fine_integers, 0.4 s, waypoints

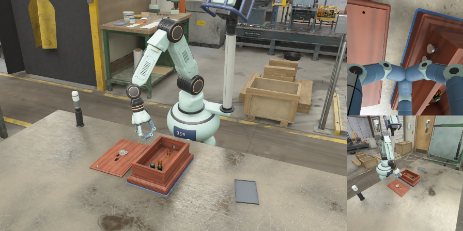R 367 -79 89, 11 32 -94, 30 89 34, 0, tips 0 -8 133, 7 4 132, -7 4 132. Base. Camera 1558 566 907, -82 -34 -45, -39 92 2
36749,-7914,8889,4964,29972,5213,0,0,-765,13257,673,400,13227,-673,390,13234,0,0,0

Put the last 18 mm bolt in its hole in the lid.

33970,-6030,4076,4301,30282,5256,0,0,-271,12861,7,34,12743,-5,5,12724,1,0,0
